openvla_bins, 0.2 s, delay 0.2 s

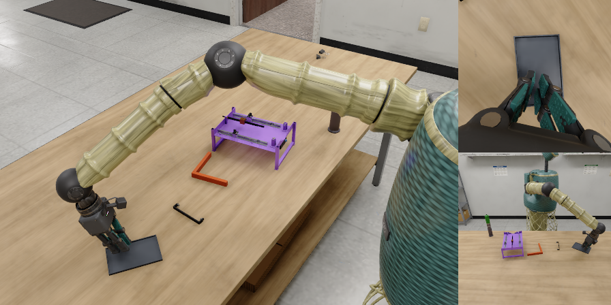R -305 256 1174, 34 76 56, -4 60 -80, 11. Base. Camera 946, -3 -79 -61

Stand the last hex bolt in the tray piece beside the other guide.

128 128 128 128 128 128 26 128 128 128
